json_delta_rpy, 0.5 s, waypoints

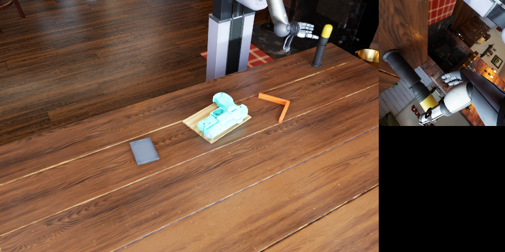R 439 45 164, 56 80 -20, -83 53 -18, 81, tips 13 -10 103, 18 89 104, 3 90 105, -10 90 102. Base. Camera 1383 -1192 884, -64 39 -67, 51 86 1

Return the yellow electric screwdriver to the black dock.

{"arm": {"position": {"x": -3.7, "y": -4.3, "z": 0.7}, "rotation": {"roll": 0.0, "pitch": 0.1, "yaw": 0.1}, "thumb": {"thumb_x": 0.0, "thumb_y": 0.0, "thumb_z": 0.3}, "index": {"index_x": -0.1, "index_y": 0.1, "index_z": 0.0}, "middle": {"middle_x": 0.1, "middle_y": 0.2, "middle_z": 0.0}, "ring": {"ring_x": 0.1, "ring_y": -0.2, "ring_z": -0.3}}, "base": {"forward": -0.1, "left": 0.1, "turn_left": 0.0}}
